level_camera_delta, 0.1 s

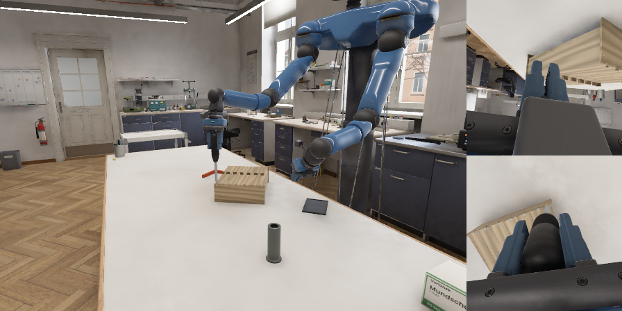R -88 238 1190, -6 98 -18, -94 1 34, 36. L 256 363 1112, -24 70 67, -96 -6 -28, 7. Base. Camera 501, 0 23 97, 100 2 0

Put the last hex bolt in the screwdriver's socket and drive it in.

R500499500500500500492 L500500500500500500501
